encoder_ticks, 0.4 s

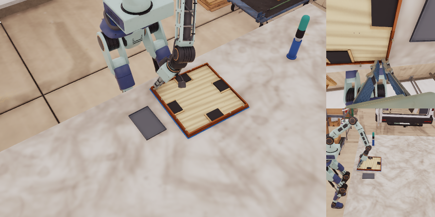R joints -11 49 -24 108 8 52 148, 366 -105 41, -45 -12 -88, 25 -97 0, 10. Torso joints 343. Base. Camera 1214 -636 1099, -53 34 -78, 56 83 -1
1926,2602,1770,3276,2143,2644,3737,10,343,0,0,2048

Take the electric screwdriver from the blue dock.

1888,2532,1776,3301,2098,2661,3733,15,343,0,0,2048
